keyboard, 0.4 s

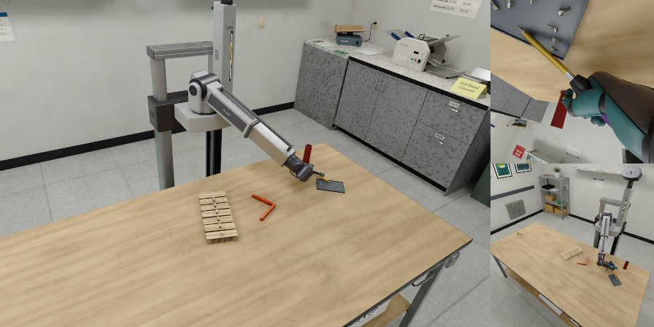R 417 980 1538, 35 -19 92, -14 96 25, 0, tips 36 64 102, 19 32 73, 5 29 74, -8 26 68, -20 28 68. Base. Camera 1815, 4 55 84, 100 -6 0

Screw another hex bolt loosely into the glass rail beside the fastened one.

> d6 f1 s1
